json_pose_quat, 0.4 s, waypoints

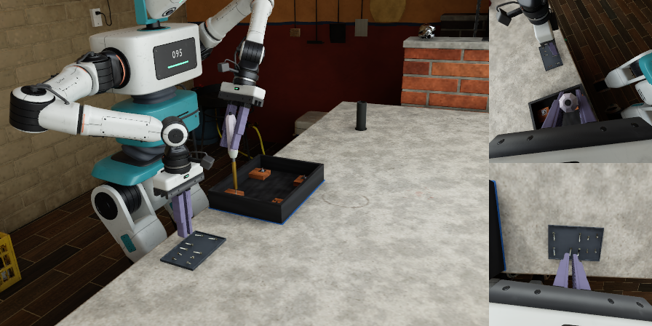R 380 -338 44, 0 0 -100, -9 -100 0, 9. L 374 -97 190, -9 -43 -90, -98 21 -1, 28. Base. Camera 1050 -1151 637, -48 80 -38, 87 49 -5
{"right": {"position": [0.380, -0.338, 0.044], "rotation": [0.001, 0.999, -0.046, -0.001], "gripper": 0.009}, "left": {"position": [0.374, -0.097, 0.190], "rotation": [0.173, 0.612, -0.759, 0.143], "gripper": 0.028}, "base": [0.000, 0.000, 0.000]}

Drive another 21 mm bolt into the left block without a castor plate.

{"left": {"position": [0.373, -0.097, 0.188], "rotation": [0.172, 0.612, -0.759, 0.142], "gripper": 0.000}}
